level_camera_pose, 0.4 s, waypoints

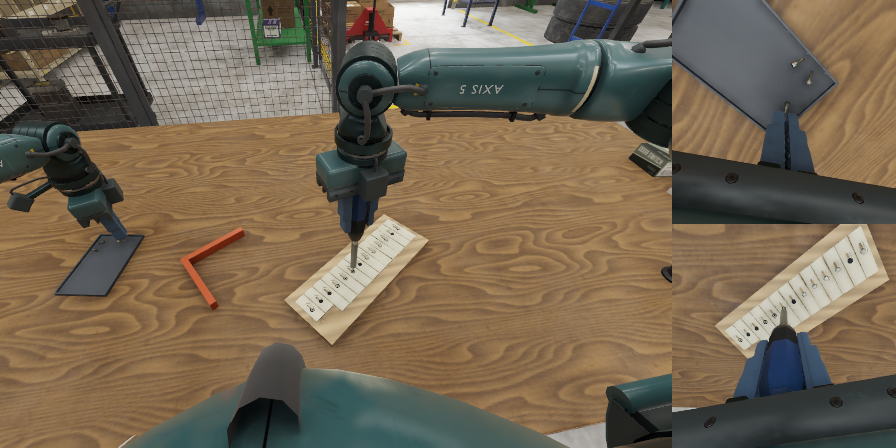R 33 327 324, 0 100 0, 91 0 41, 28. L -449 451 412, 0 100 0, -49 0 87, 2. Base. Camera 483, 0 72 69, 100 0 0
R508582331500600500591500541028 L388613353500600500451500587002 B500500500

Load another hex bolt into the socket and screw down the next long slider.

R508584332500600500591500541000 L388615353500600500451500587006 B500499500
